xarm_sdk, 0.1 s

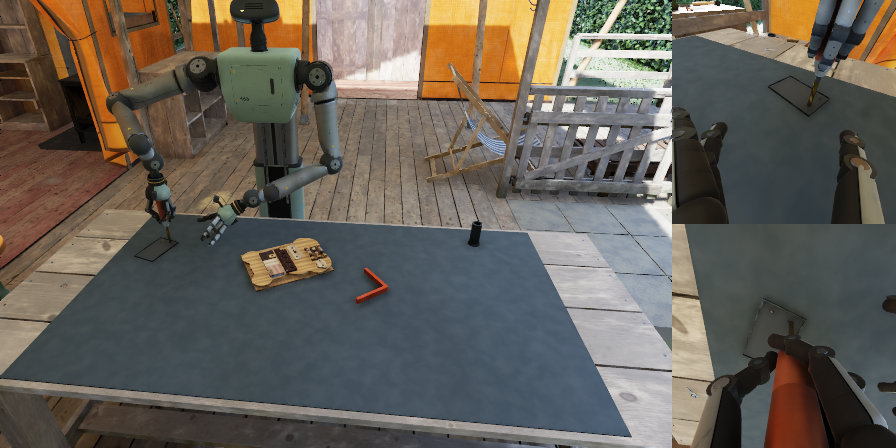R 397 -368 126, 8 -4 -100, -20 98 -5, 25, tips 0 -14 143, 23 -8 143, 0 29 148, -23 -2 145. L 393 -209 84, 39 -82 -42, -90 -43 0, 126, tips 0 76 145, 23 -102 130, 0 -74 147, -23 -102 129. Base. Camera 1806 463 987, -85 -8 -52, -9 100 0
right.set_servo_cartesian([396.8, -368.3, 126.3, -177.0, 3.9, -168.0])
right.set_gripper_position(167)
right.move_thumb(0.0, -13.7, 142.7)
right.move_index(23.0, -7.9, 143.3)
right.move_middle(0.0, 28.8, 148.2)
right.move_ring(-23.0, -1.6, 145.5)
left.set_servo_cartesian([393.4, -209.3, 83.6, 179.4, -65.3, -64.1])
left.set_gripper_position(850)
left.move_thumb(0.0, 76.1, 145.4)
left.move_index(23.0, -101.9, 129.9)
left.move_middle(0.0, -73.8, 146.8)
left.move_ring(-23.0, -102.5, 129.0)
base.move(0.0, 0.0, 0.0)

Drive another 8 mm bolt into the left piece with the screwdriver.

right.set_servo_cartesian([409.9, -370.0, 127.2, -177.1, 4.1, -154.2])
right.set_gripper_position(67)
right.move_thumb(0.0, 13.2, 126.7)
right.move_index(23.0, -11.9, 140.3)
right.move_middle(0.0, 0.4, 138.4)
right.move_ring(-23.0, -4.6, 143.5)
left.set_servo_cartesian([393.5, -209.2, 83.6, 179.4, -65.3, -64.1])
left.move_index(23.0, -103.3, 128.3)
base.move(0.0, 0.2, 0.0)
